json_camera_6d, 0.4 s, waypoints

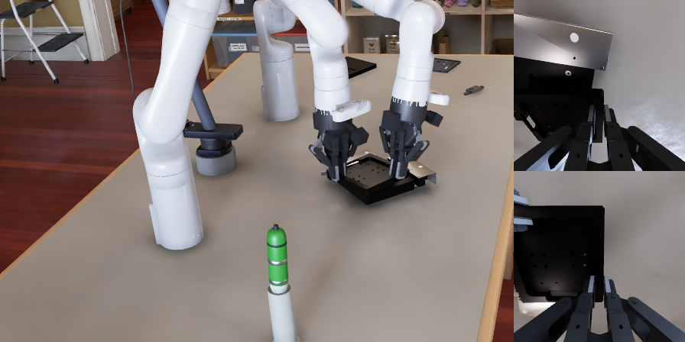R 174 -7 1700, 11 89 43, -83 32 -46, 11. L 299 -11 1669, -10 95 31, 55 31 -77, 12. Camera 851, -12 -89 -44
{"right": {"position": [0.174, -0.007, 1.700], "rotation": [0.549, 0.307, -0.778, -0.828, 0.325, -0.457], "gripper": 0.011}, "left": {"position": [0.299, -0.011, 1.669], "rotation": [0.829, -0.090, 0.552, 0.550, 0.312, -0.775], "gripper": 0.012}}

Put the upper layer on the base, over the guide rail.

{"right": {"position": [0.190, -0.024, 1.740], "rotation": [0.408, 0.361, -0.838, -0.905, 0.278, -0.321], "gripper": 0.000}, "left": {"position": [0.310, -0.020, 1.690], "rotation": [0.903, -0.029, 0.428, 0.409, 0.363, -0.837], "gripper": 0.000}}
